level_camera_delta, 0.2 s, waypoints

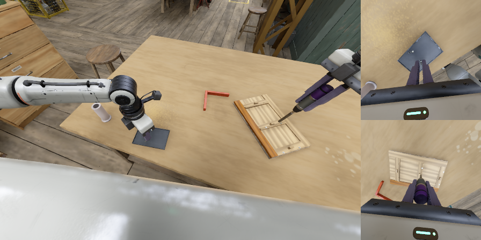R 449 359 305, -12 99 2, 29 5 -96, 29. L -144 494 243, 0 100 0, 68 0 -73, 10. Base. Camera 535, 0 84 55, 100 0 0

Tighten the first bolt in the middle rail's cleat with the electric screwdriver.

R508505507499500488471 L500500500 B500500500
